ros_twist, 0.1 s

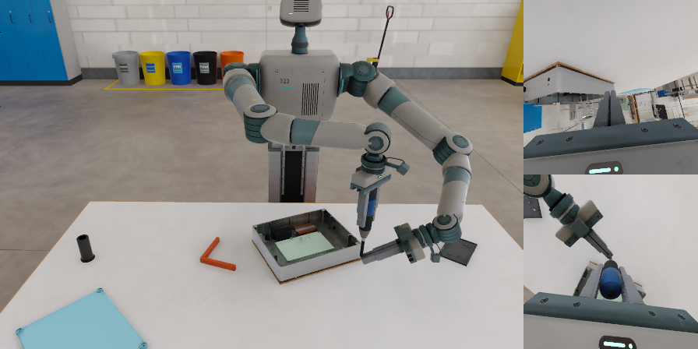R 627 176 243, 0 0 -100, 67 -74 0, 37. L 627 191 97, 0 -89 -46, 100 0 0, 2. Base. Camera 1604 -110 896, -89 -2 -46, -2 100 -1

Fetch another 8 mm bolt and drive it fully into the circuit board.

right_twist: {linear: {x: 0.000, y: 0.000, z: 0.000}, angular: {x: 0.00, y: 0.00, z: 0.00}}
right_gripper: {position: 0.000}
left_twist: {linear: {x: 0.000, y: 0.000, z: 0.000}, angular: {x: 0.00, y: 0.00, z: 0.00}}
left_gripper: {position: 0.005}
cmd_vel: {linear: {x: 0.000, y: 0.000}, angular: {z: 0.00}}
